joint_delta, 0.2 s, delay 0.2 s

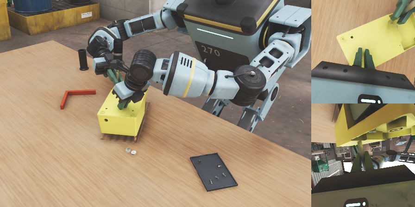R joints 85 57 -55 105 -58 44 -60, 544 -151 153, 24 90 -35, -97 22 -10, 11. L joints 109 10 -67 67 -92 79 -38, 612 -45 126, 0 -51 -86, -100 0 0, 8. Torso joints 332. Base. Camera 1160 668 656, -61 -61 -51, -71 70 0

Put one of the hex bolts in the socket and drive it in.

R525424523364581713358489 L494496493492496499497501 B500500500
